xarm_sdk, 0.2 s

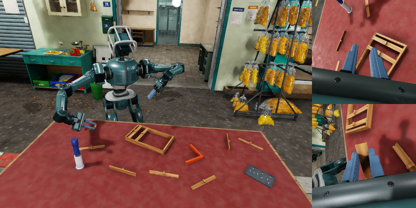R 523 -351 927, 0 83 -55, 67 -41 -61, 20. L 513 50 1061, 15 -76 -63, -67 39 -63, 24. Base. Camera 1588 -427 1625, -79 39 -47, 43 90 3
right.set_servo_cartesian([523.4, -350.9, 927.3, -131.9, -34.3, 26.7])
right.set_gripper_position(151)
left.set_servo_cartesian([512.6, 50.2, 1060.7, -134.8, -27.1, -144.6])
left.set_gripper_position(183)
base.move(0.0, 0.0, 0.0)

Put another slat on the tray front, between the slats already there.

right.set_servo_cartesian([528.7, -303.5, 945.3, -120.0, -39.1, 21.5])
right.set_gripper_position(0)
left.set_servo_cartesian([512.6, 50.3, 1060.8, -134.8, -27.2, -144.7])
base.move(0.1, 0.0, 0.0)
